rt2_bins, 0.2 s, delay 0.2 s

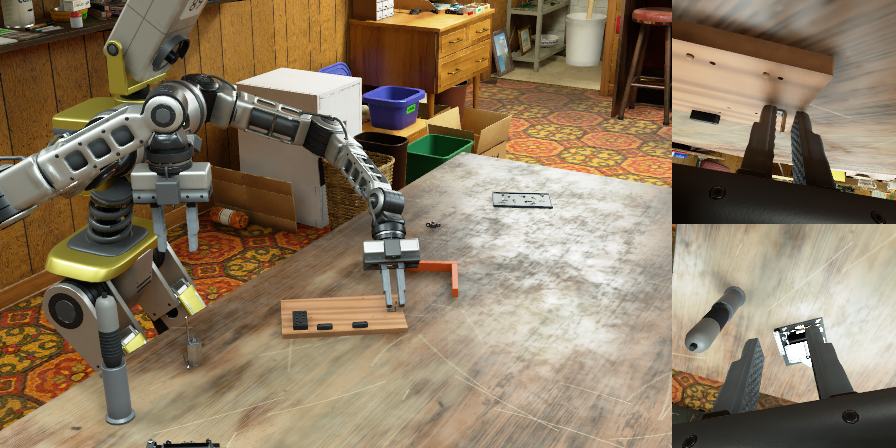R 341 -432 301, 0 0 -100, 95 32 0, 36. L 569 -9 27, 28 -65 -70, 92 39 0, 14. Base. Camera 986 -1554 853, -30 87 -38, 95 32 -2

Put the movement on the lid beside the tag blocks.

0 128 128 128 128 128 128 172 128 128 129 128 128 128 233 128 128 128
